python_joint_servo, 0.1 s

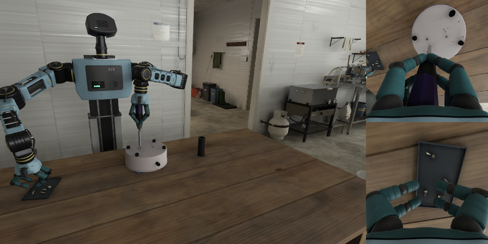R joints 60 49 -79 67 -98 81 116, 486 -353 788, -20 4 -98, 17 99 1, 23, tips 19 -20 109, 19 20 109, -19 20 109, -19 -19 109. L joints 80 36 -74 102 -94 97 135, 464 99 1010, 0 -9 -100, 33 94 -9, 0, tips 20 7 128, 19 -8 129, -19 -7 129, -19 8 129. Torso joints 719. Base. Camera 1443 -146 1320, -86 42 -30, 43 90 2
right.servo_j([1.044, 0.856, -1.383, 1.166, -1.704, 1.411, 2.032])
right.gripper.move(0.023)
right.move_thumb(0.019, -0.020, 0.109)
right.move_index(0.019, 0.020, 0.109)
right.move_middle(-0.019, 0.020, 0.109)
right.move_ring(-0.019, -0.019, 0.109)
left.servo_j([1.396, 0.631, -1.291, 1.780, -1.634, 1.694, 2.359])
left.gripper.move(0.000)
left.move_thumb(0.020, 0.007, 0.128)
left.move_index(0.019, -0.008, 0.129)
left.move_middle(-0.019, -0.007, 0.129)
left.move_ring(-0.019, 0.008, 0.129)
torso.move(0.719)
base.move(0.000, 0.000, 0.000)

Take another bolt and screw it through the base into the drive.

right.servo_j([1.024, 0.836, -1.390, 1.128, -1.716, 1.380, 2.041])
right.move_index(0.019, 0.019, 0.109)
right.move_middle(-0.019, 0.019, 0.109)
right.move_ring(-0.019, -0.020, 0.109)
left.servo_j([1.397, 0.631, -1.290, 1.781, -1.633, 1.696, 2.360])
left.move_thumb(0.018, -0.004, 0.123)
left.move_index(0.019, 0.014, 0.116)
left.move_middle(-0.019, 0.013, 0.117)
left.move_ring(-0.019, -0.013, 0.117)
